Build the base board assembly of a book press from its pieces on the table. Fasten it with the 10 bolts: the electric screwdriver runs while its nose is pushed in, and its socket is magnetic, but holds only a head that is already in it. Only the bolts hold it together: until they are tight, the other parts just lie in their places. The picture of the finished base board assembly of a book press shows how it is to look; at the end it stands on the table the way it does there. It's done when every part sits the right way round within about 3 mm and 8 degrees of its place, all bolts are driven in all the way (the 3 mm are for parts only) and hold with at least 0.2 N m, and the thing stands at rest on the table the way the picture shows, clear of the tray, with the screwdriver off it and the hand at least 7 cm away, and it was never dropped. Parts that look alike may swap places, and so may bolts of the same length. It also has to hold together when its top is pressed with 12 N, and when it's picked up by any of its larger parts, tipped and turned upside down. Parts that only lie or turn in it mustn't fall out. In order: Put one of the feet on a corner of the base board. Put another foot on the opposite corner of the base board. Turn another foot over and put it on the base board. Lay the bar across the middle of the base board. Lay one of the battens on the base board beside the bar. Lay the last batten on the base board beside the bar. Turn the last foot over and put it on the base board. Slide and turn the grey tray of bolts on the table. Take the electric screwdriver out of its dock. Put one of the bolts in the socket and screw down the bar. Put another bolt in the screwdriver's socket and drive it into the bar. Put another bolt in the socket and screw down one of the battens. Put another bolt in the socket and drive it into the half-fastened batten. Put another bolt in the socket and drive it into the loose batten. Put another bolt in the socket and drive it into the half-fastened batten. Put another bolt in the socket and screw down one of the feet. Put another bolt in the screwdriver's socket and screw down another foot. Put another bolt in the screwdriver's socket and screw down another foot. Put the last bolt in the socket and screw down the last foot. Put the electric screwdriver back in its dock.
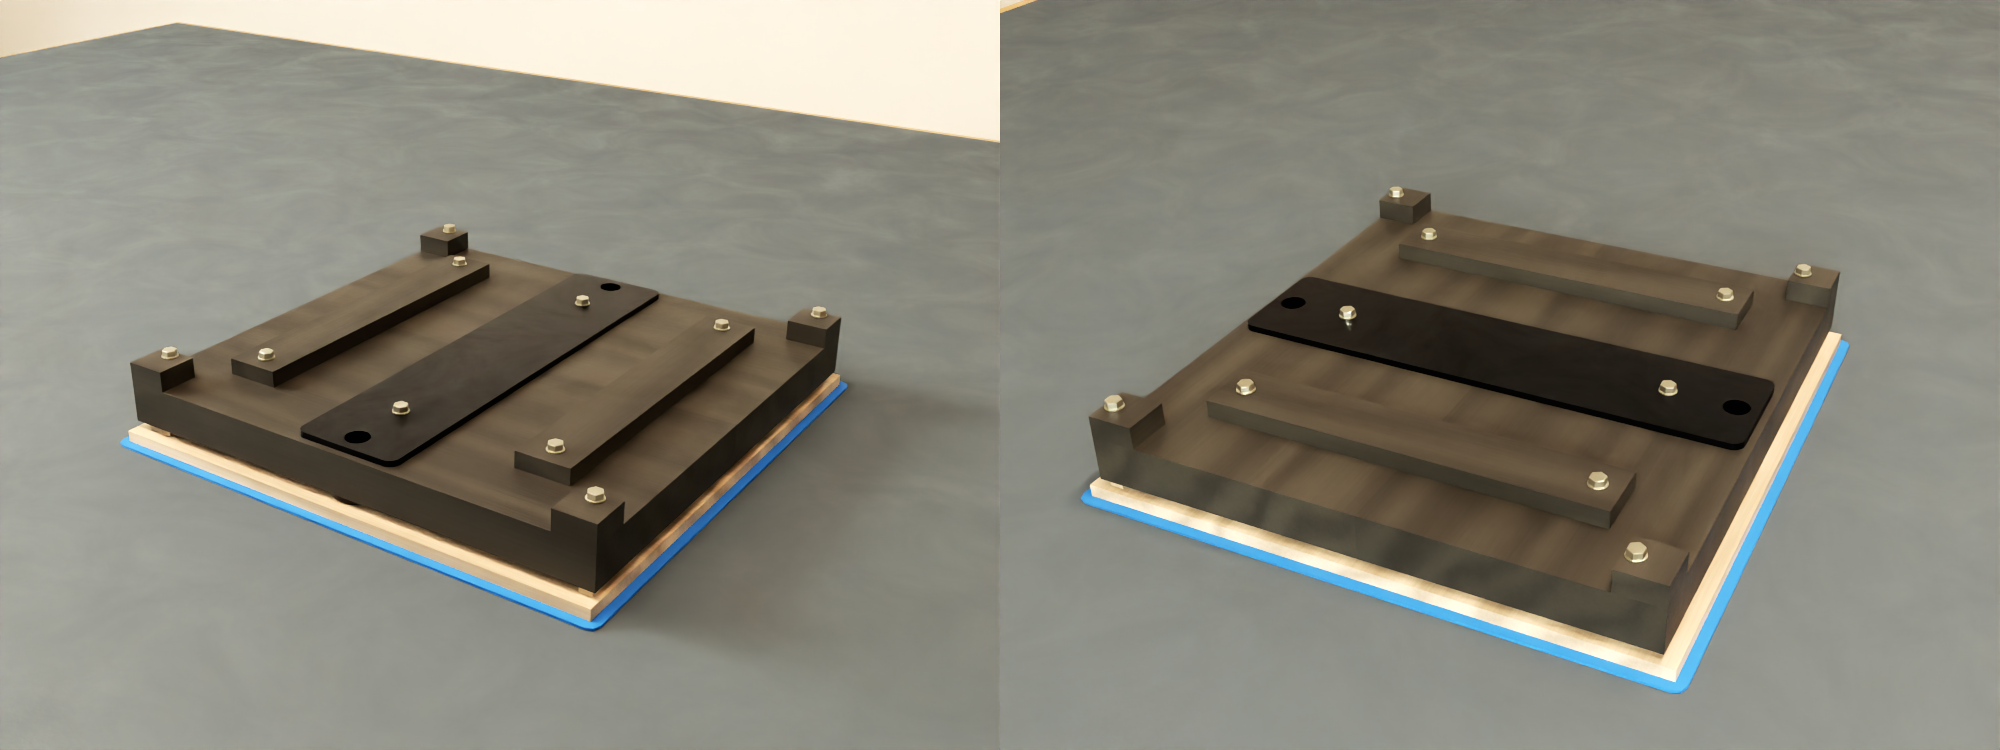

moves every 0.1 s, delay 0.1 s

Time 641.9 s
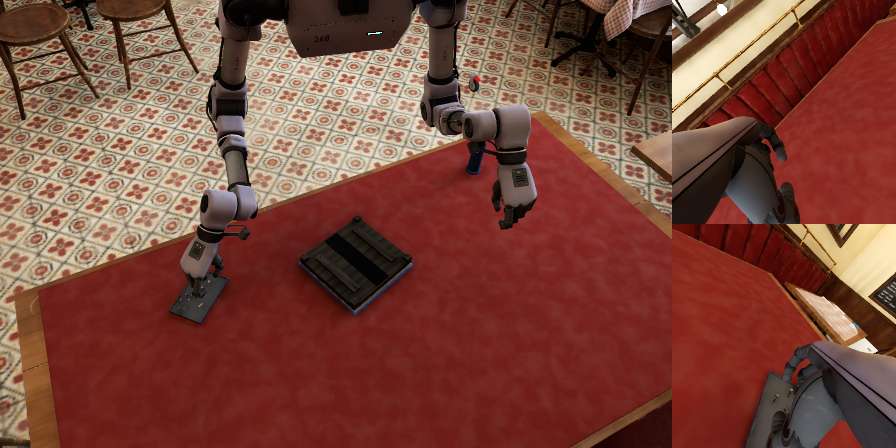C550 R419785434500600500449500414024t515520608i523573610m505543574r489540566l473538559e428722535 L594734448499600500481500598015t515475608i523432609m505457574r489460566l473463559e569725539

R503519499
R500513501
hold
hold
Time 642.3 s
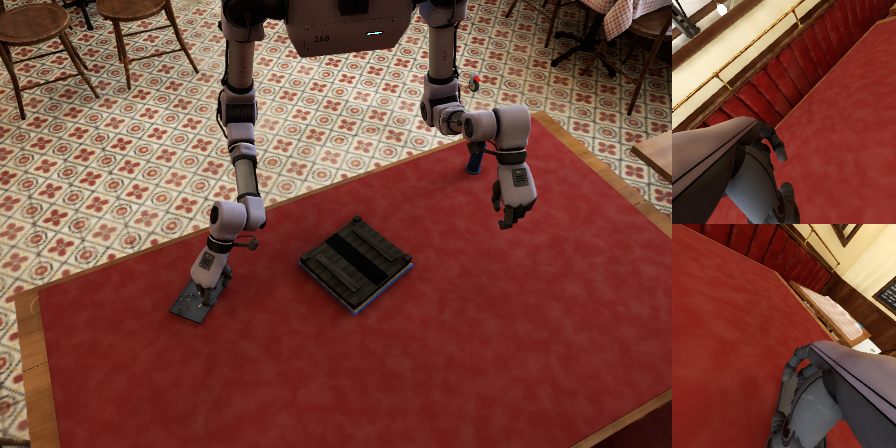C550 R422793432500600500449500414024t515520608i523573610m505543574r489540566l473538559e433724533 L594734448499600500481500598015t515475608i523432609m505457574r489460566l473463559e569725539

hold
hold
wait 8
R500502500
R500508500
